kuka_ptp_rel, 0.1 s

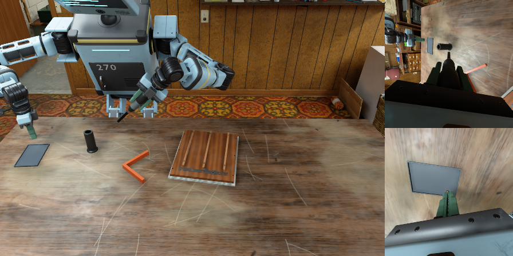R joints 107 66 -92 116 -98 79 116, 445 -316 833, 1 6 -100, -91 -41 -4, 2. L joints 88 52 -46 112 -71 80 -131, 458 156 1003, -6 -70 -71, 7 71 -70, 36. Torso joints 392. Base. Camera 1488 387 1587, -83 -1 -56, -1 100 0

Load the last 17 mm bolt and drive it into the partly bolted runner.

R: PTP_REL {A1 1.50, A2 0.26, A3 1.90, A4 1.04, A5 2.90, A6 0.95, A7 -6.81}
R: GRIP(0.3)
L: GRIP(0.1)
